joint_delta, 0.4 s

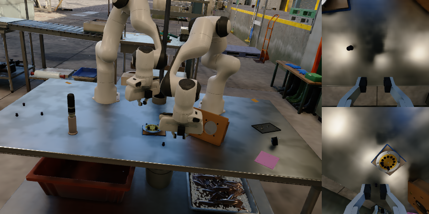R joints -64 -20 103 139 32 42 -31, 442 -70 932, -3 0 -100, -71 71 2, 16. L joints 38 33 -17 110 17 48 11, 606 129 852, -17 1 -99, 0 100 1, 30. Camera 1668 50 1460, -91 -2 -40, -6 99 9

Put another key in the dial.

R624513263483433608516500 L488620537347521564528500
